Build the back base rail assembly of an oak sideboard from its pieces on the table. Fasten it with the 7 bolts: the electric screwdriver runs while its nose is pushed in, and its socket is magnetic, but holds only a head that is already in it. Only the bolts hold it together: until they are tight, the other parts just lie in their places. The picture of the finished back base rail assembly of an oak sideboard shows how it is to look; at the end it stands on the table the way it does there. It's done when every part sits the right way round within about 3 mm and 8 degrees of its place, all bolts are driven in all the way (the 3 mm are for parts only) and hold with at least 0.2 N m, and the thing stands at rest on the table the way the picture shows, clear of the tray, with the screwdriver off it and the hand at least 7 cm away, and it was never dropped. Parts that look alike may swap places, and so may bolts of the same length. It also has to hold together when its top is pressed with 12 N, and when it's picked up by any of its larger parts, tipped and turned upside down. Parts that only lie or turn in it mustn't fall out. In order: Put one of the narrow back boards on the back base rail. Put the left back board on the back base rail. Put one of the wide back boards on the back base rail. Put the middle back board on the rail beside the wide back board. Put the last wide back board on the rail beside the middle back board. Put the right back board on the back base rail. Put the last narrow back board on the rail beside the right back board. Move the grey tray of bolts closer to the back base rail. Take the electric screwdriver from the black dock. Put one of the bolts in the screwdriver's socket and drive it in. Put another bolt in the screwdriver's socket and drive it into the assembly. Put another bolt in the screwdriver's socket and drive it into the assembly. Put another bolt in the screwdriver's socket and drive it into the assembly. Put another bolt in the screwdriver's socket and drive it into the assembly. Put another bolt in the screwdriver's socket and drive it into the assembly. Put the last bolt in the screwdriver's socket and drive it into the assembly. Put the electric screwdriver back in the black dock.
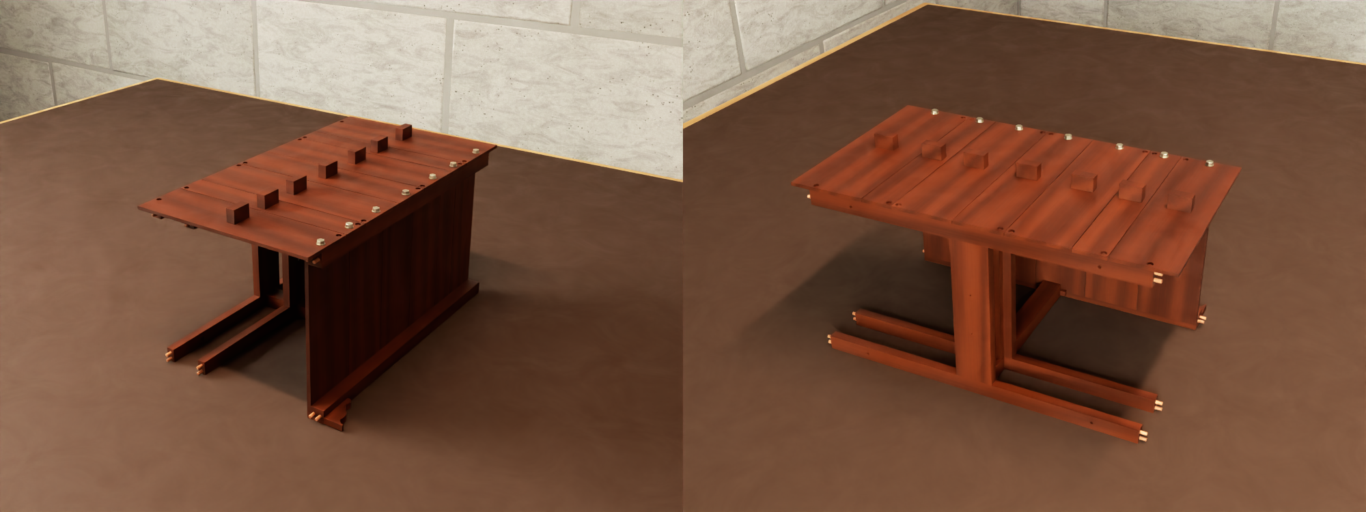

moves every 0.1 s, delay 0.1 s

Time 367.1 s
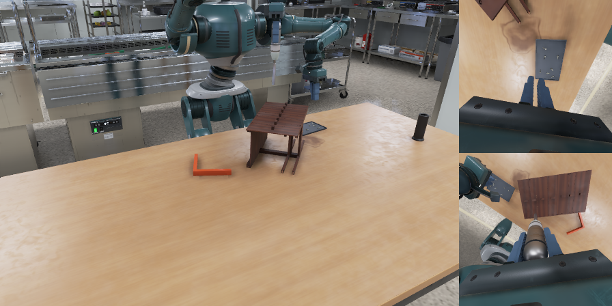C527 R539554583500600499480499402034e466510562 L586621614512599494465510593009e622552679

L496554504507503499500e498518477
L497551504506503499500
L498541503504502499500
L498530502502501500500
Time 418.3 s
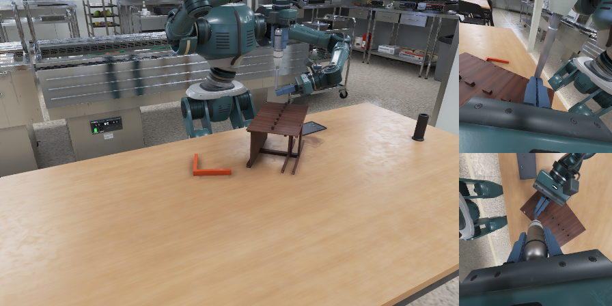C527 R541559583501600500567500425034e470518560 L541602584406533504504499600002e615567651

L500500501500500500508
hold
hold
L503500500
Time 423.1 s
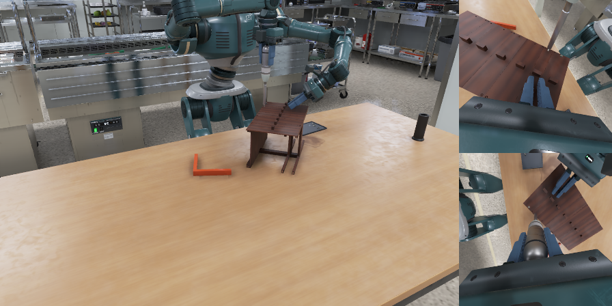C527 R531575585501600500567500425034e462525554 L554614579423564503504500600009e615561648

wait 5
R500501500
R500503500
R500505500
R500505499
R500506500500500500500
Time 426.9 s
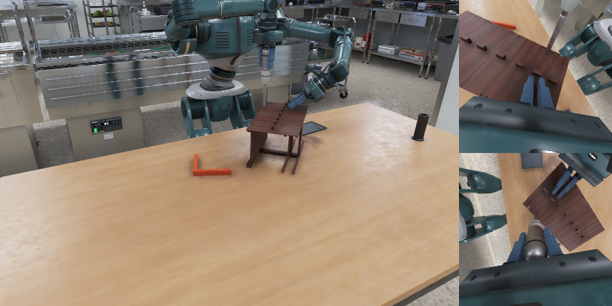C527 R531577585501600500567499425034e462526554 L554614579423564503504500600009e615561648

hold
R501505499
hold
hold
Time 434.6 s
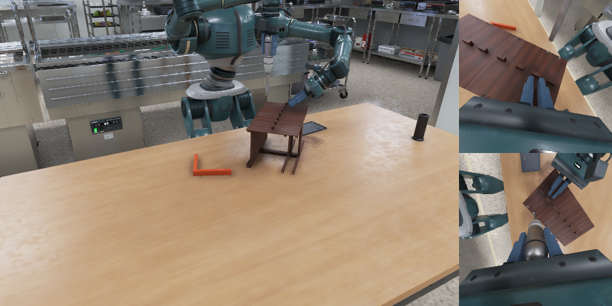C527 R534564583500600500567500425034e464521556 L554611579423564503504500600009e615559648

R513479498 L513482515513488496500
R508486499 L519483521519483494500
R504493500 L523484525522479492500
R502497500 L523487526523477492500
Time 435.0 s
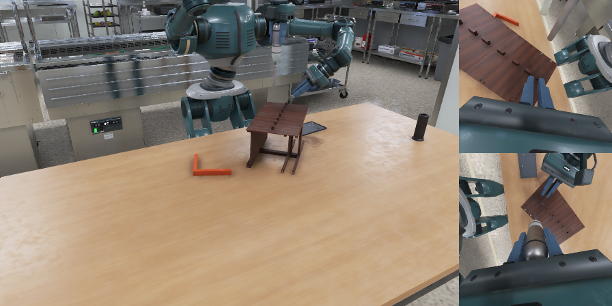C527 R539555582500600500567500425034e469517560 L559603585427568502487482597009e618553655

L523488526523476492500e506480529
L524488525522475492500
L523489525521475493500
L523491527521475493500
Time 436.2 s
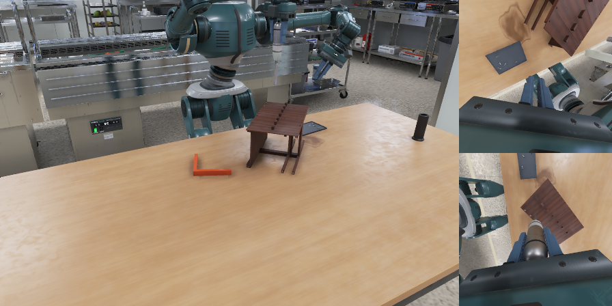C527 R540554582501600500567499425034e470516560 L586596614450587499414450490009e621543689

L509523509514470493500
L508527507514469493500
L506531505513469493500e499501501
L505535503512469494500
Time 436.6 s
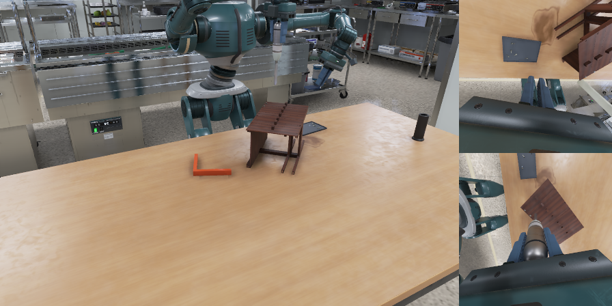C527 R540554582501600500567499425034e470516560 L590605617460591498424465445009e620545693

L503537501510469494500
L502539501510469494500e502508493
L502540501509468493500
L502540500508467493500e502511490
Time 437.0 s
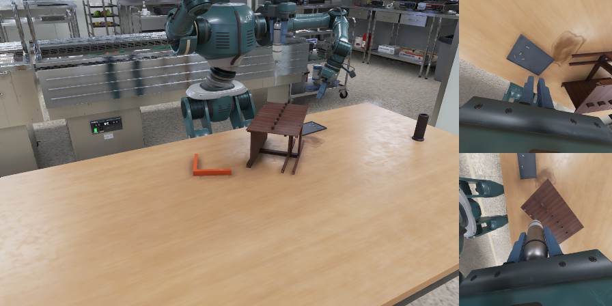C527 R540554582501600500567499425034e470517561 L592621618469595497455483413009e620546691

L501540500508467494500
L501540500507468494500
L502538500505469494500e501514488
Re499497500 L502535500504471495500
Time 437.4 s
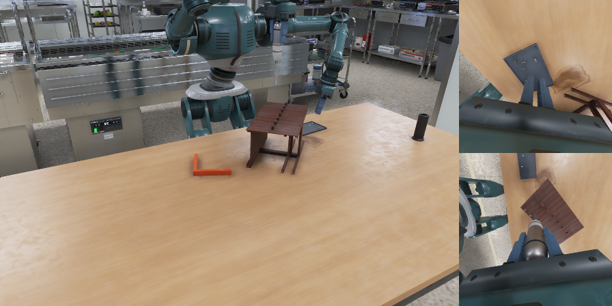C527 R540554582501600500567499425034e470517561 L593638618479598496499496400009e621550686

L501526500503477497500e500512491
Re499494498 L501516499502485498500
L500510501501492498500e500509499
Re499496498
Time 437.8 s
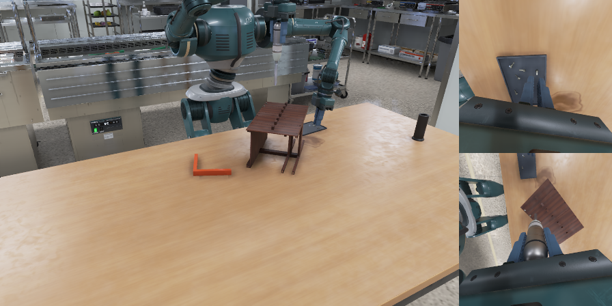C527 R540554582501600500567500426034e470517561 L594650619486599496532501405009e622555681

Le500505503
Re499496498
Le500504503
Re499495498
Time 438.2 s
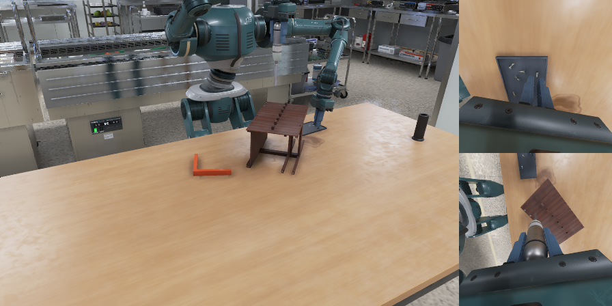C527 R540554582501600500567500426034e470517561 L594651619487599495534500406009e622555681

Le500504502
Re499496499
L500501501e500504503
hold
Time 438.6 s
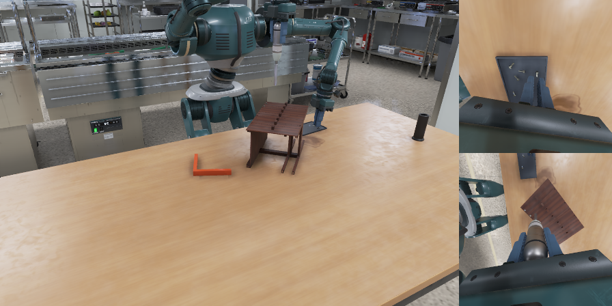C527 R540554582501600500567500425034e470517561 L594651618487599495534500406009e622555681

hold
hold
hold
hold
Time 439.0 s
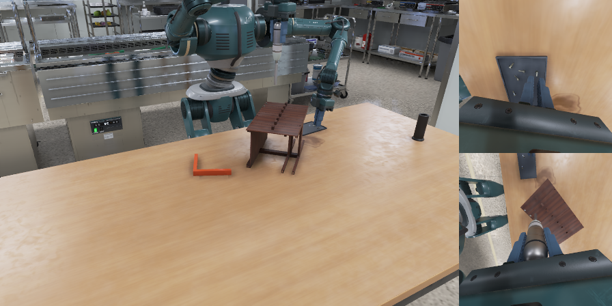C527 R540554582501600500567499425034e470517561 L594650618487599495534500406009e622555681

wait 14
L500501500
L500504499
L499508498
L499509498e500508497
L500507499
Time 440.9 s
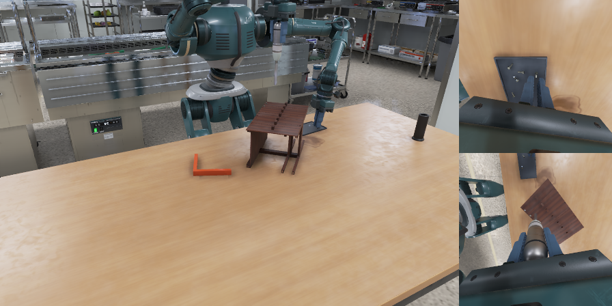C527 R540554582501600500567499425034e470517561 L594652618487599495534500406009e622556680

L500504500
hold
hold
hold
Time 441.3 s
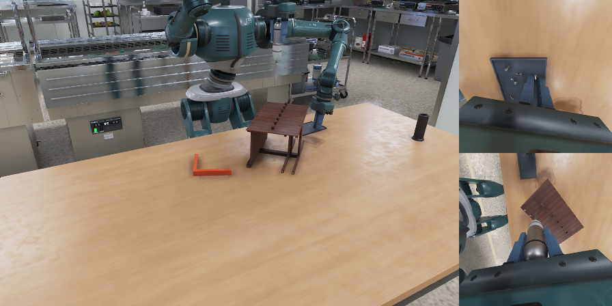C527 R540554582501600500567499425034e470518561 L593654617487599495534500406009e622558680

L500500500500500500491
hold
hold
hold
hold
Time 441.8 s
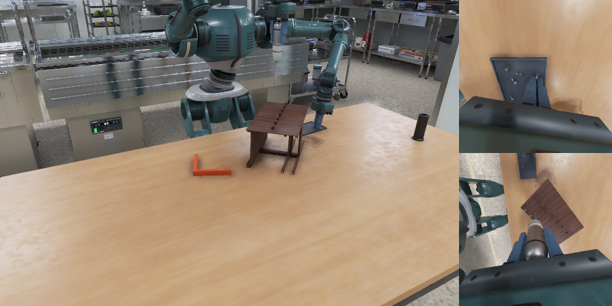C527 R540554582501600500567499425034e470518561 L593654617487599495534500406001e622558680

hold
L500497500
L500492500
L500488500
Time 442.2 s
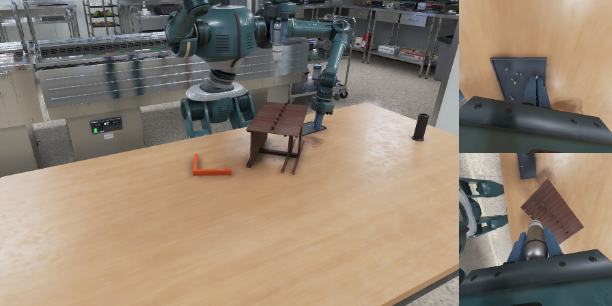C527 R540554582501600500567499425034e470518561 L593654617487599495534500406002e622558680

L500488501
L500491501
hold
hold
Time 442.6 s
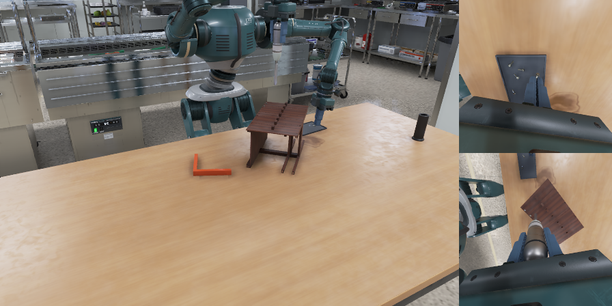C527 R540554582501600500567499425034e470518561 L594649618487599495534500406002e622557682

hold
hold
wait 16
R500499500500502500500 L500497500500503501500
R500499500500506500500 L499491500499509503500
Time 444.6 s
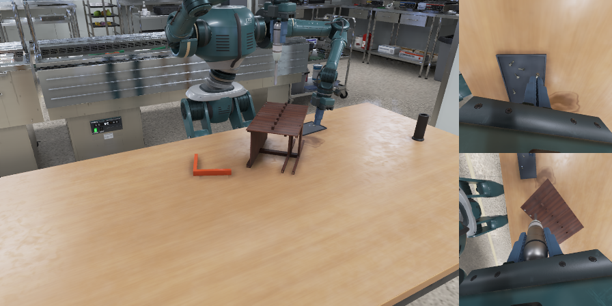C527 R540554582501600500567499425034e470518561 L593649618487599495534500406002e622557682

R499499501500511500500 L499483500498516504500
R499498501500516500500 L498476501496523506500
R500498501500517500500 L498470501494529508500
R500499500500513500500 L497468500493531509500
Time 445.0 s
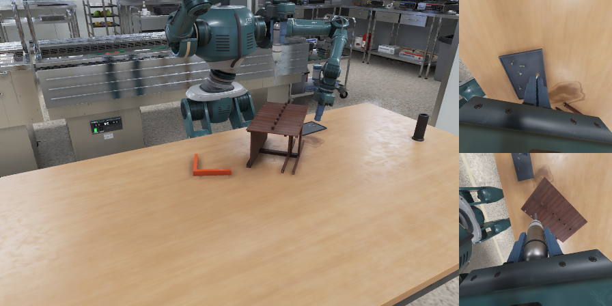C527 R540554582501600500555500416034e469517562 L593643618480598496513498401002e621555686

R500499500500508500500 L497466499492532509500
L497467499491532509500
L497468499490532509500
L496469499488531510500
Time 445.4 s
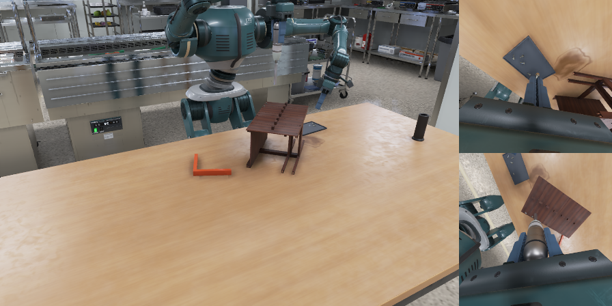C527 R540554582501600500543500410034e469516562 L591628617466594497469485406002e621553691

L494471497487530510500
L492474496486530510500
L491477494485530509500e501495494
L489480492484529510500
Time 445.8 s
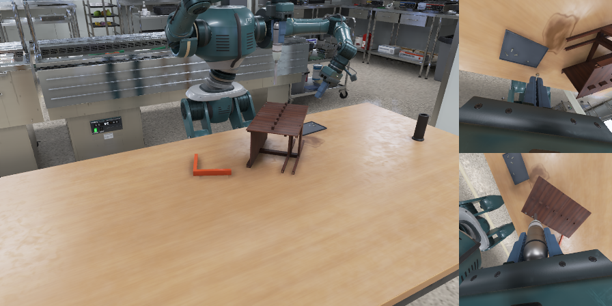C527 R540554582501600500543500410034e469516562 L589616616452588498436463433002e620553692

L487482490483528510500
L485486489482527510500
R500499500 L483488488480526510500
L481491486479526510500
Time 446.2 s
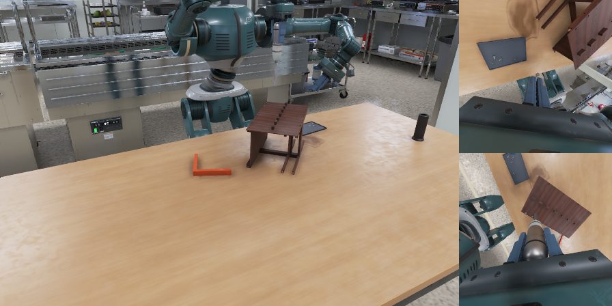C527 R540554582500600500543500410034e469516562 L583608613440580500423442475002e621552687

L479494484479525510500
L478496482478524511500e501503479
L477498482477523511500
L477499481476522510500
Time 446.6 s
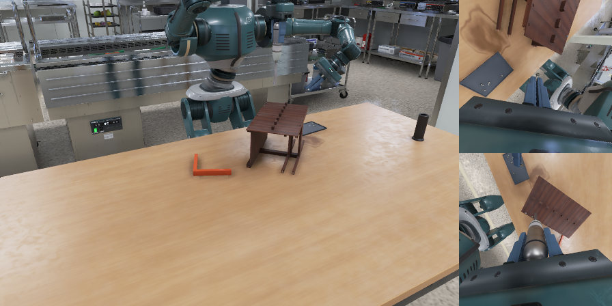C527 R540554582501600500543500410034e469515562 L575605606429570501432430523002e622554680

L476500480475521511500
L476499480475520511500
L476499481474519511500
L476499481473518511500
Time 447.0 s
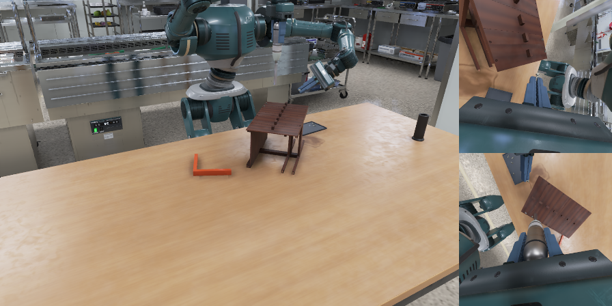C527 R540554582500600500543500410034e469515562 L565605598419559502457438565002e621558670

L475499480472517511500e495515478
L474499480472516511500
L472498481472515511500
L471497482472513511500
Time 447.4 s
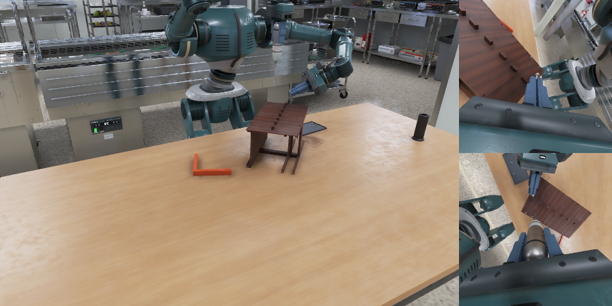C527 R540554582500600500543500410034e469516562 L554604590411546503485465593002e619565660

L472497485476510509500
L477496491485506505500
L484496496492503503500
L492498499
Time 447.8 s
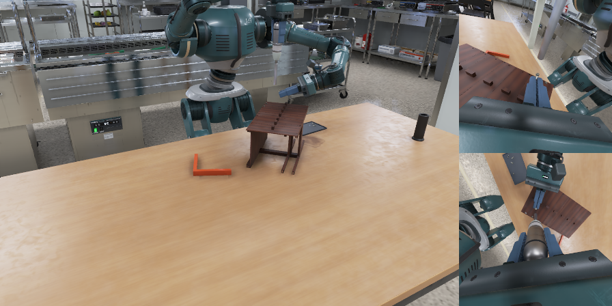C527 R540554582501600500543500410034e469516562 L543603584407536504503497600002e615572653

L498500500
hold
hold
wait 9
R502504501
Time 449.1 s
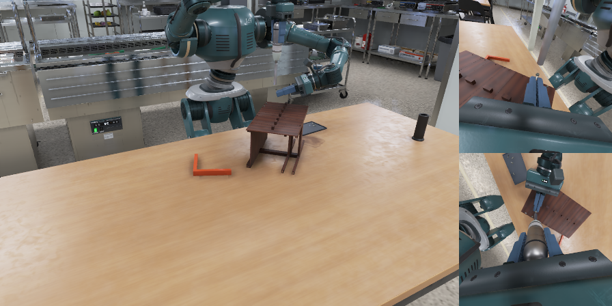C527 R540554582501600500543500410034e469516562 L541603584406535503503500600002e615573652

R505510501
R505511500
R502507500 L500499500
R500504500
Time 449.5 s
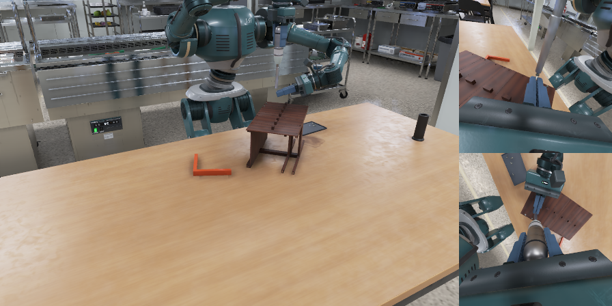C527 R541558582500600500543500410034e470518562 L541603584406535503503500600002e615573652

hold
hold
R501499500
R500499501
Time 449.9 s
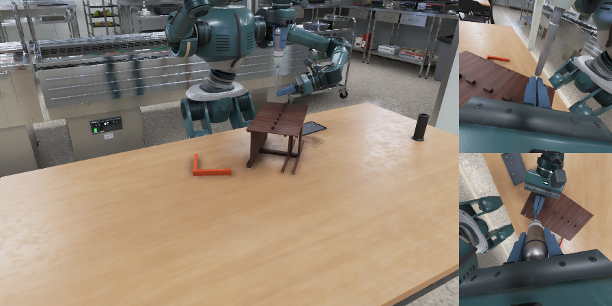C527 R541559582500600500543500410034e470518561 L541602584406535503503500600002e615573652

R499499501
hold
R499499500
R500500499
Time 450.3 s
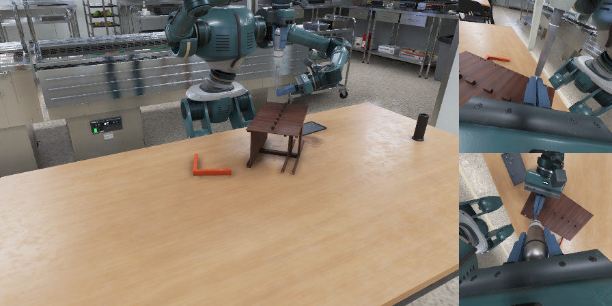C527 R541559583501600500543500410034e470518561 L541602584406535503503500600002e615573652

R500501500
R500501500
hold
hold
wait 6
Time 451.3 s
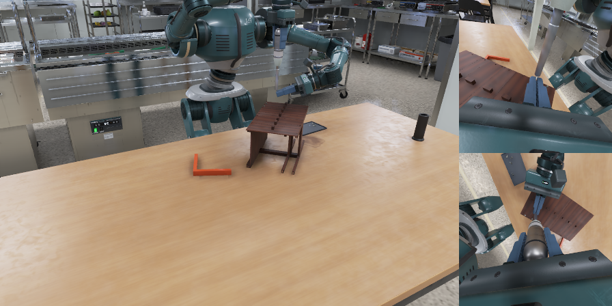C527 R541559583501600500543500410034e470518561 L541603584406535503503499600002e615573652

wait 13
L500500500500500500514
L500500500500500500508
hold
hold
L501500500
L506500500
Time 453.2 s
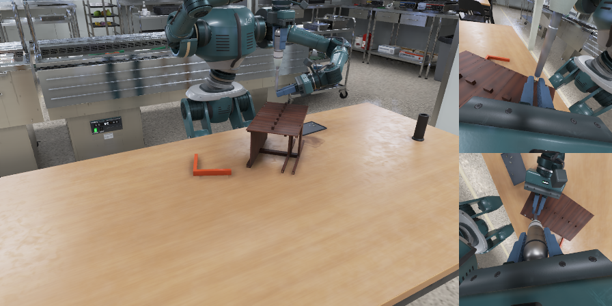C527 R541560583500600500543500410034e470519561 L541602584406535503503500600009e615573652

R499499499 L512501500
R494502497 L515502499500500498500
R487506494 L516504497500500495500
R479510490 L516508495499501489500e502487496
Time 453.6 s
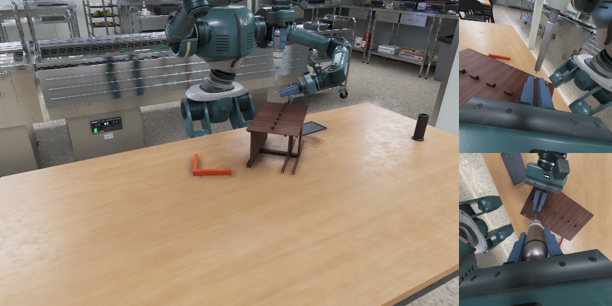C527 R540560582500600500543500410034e469519561 L545603583407536503503499600009e615572653

R474514487 L516513493499501483500
R473517487 L514516492499500481500
R477517489 L511517493499500482500
R485515494 L507516496500500488500
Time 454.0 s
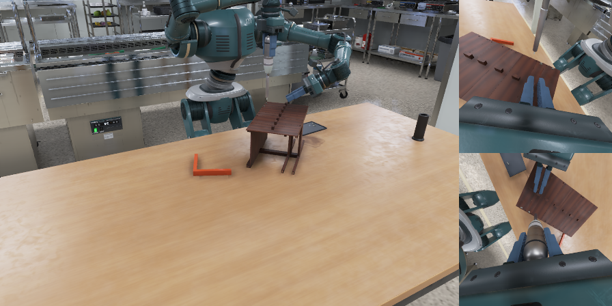C527 R531566577501600500543499410034e459523556 L552608581416554503504500600009e616567651

R493512497 L504513498500500494500
Re497499499 L502510499
R500501500 L500507500
L500505500
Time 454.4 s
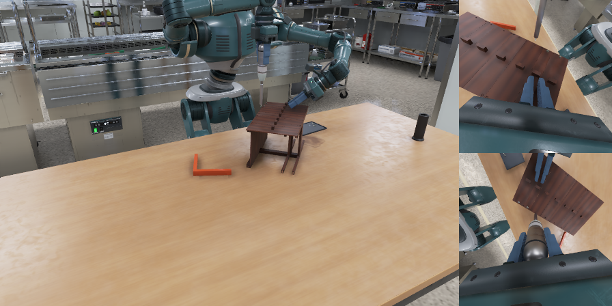C527 R527572575500600500543500410034e455525553 L554613579423564503504499600009e615566649

L500504500
hold
hold
hold
